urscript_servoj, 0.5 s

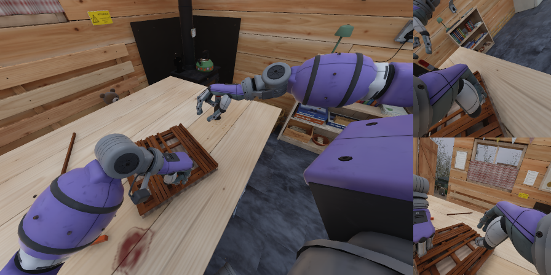R joints 77 96 -57 117 145 -24 -40, 469 -270 230, 20 53 -83, 82 37 43, 22, tips 15 28 125, 24 65 125, 6 66 125, -10 40 66. L joints 75 13 -58 110 60 -82 -15, 380 -115 91, 0 1 -100, 2 100 1, 0, tips 21 -44 80, 18 -48 125, 6 -44 74, -10 -40 66. Torso joints 377. Base. Head -37 45. Camera 168 -49 498, 56 -42 -71, -60 -80 0
servoj([1.3376, 1.6733, -0.9888, 2.0482, 2.5295, -0.4254, -0.6914]) # right
rq_move(195) # right
set_thumb([0.015, 0.028, 0.125]) # right
set_index([0.024, 0.065, 0.125]) # right
set_middle([0.006, 0.066, 0.125]) # right
set_ring([-0.010, 0.040, 0.066]) # right
servoj([1.3105, 0.2189, -1.0178, 1.9245, 1.0509, -1.4367, -0.2600]) # left
rq_move(255) # left
set_thumb([0.021, -0.044, 0.080]) # left
set_index([0.018, -0.048, 0.125]) # left
set_middle([0.006, -0.044, 0.074]) # left
set_ring([-0.010, -0.040, 0.066]) # left
set_torso([0.377])
set_base([0.000, 0.000, 0.0000])
set_head([-0.6437, 0.7891])

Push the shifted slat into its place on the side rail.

servoj([1.3384, 1.6732, -0.9895, 2.0484, 2.5310, -0.4249, -0.6927]) # right
set_thumb([0.015, 0.028, 0.124]) # right
servoj([1.2556, 0.2355, -1.0466, 1.8904, 1.0088, -1.3683, -0.3090]) # left
set_ring([-0.010, -0.041, 0.066]) # left
